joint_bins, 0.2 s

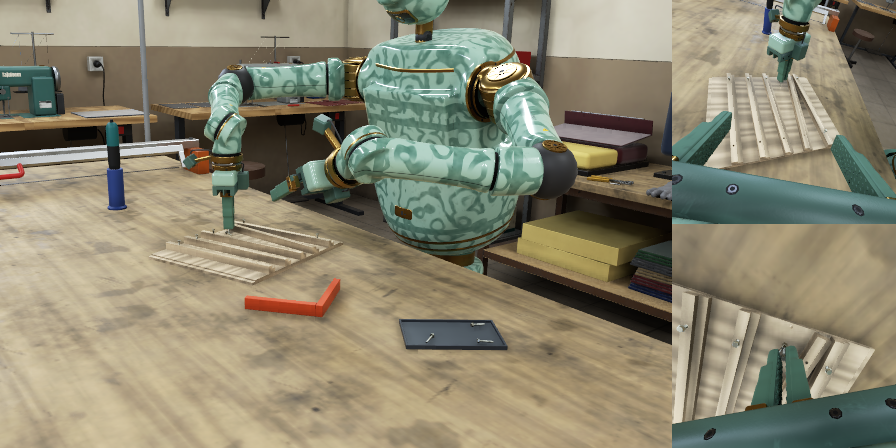R joints 102 33 -103 96 -120 91 72, 532 -152 35, -1 0 -100, -59 -81 0, 6. L joints 71 55 -59 100 -73 70 -83, 525 138 162, 0 -89 -45, -100 0 0, 110. Torso joints 213. Base. Camera 1206 1175 439, -57 -78 -26, -81 58 2

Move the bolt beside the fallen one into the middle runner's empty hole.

132 128 121 128 133 121 71 13 128 128 128 128 128 128 128 255 128 128 128 128
